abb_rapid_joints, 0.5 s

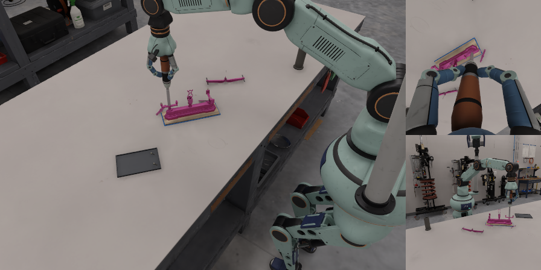R joints -14 49 46 -1 76 19, 632 157 210, 0 2 -100, 100 -10 -1, 22, tips 0 -25 144, 14 7 142, -14 7 142. Torso joints 253. Base. Camera -13 787 836, 42 -55 -73, -80 -60 -1
MoveAbsJ [-13.6,48.8,46.1,-1.2,76.2,19.2], vmax, fine, tool0;
g_MoveTo 22.0;
Set_thumb [0.0,-25.3,144.4];
Set_index [14.0,7.1,142.2];
Set_middle [-14.2,7.3,141.9];
Set_torso [253.1];
Set_base [0.0,0.0,0.0];

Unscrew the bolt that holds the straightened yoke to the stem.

MoveAbsJ [-14.2,49.5,44.6,-1.9,77.7,-31.0], vmax, fine, tool0;
g_MoveTo 7.1;
Set_thumb [1.0,3.6,128.5];
Set_index [-6.9,-10.9,124.2];
Set_middle [3.8,-8.6,127.1];
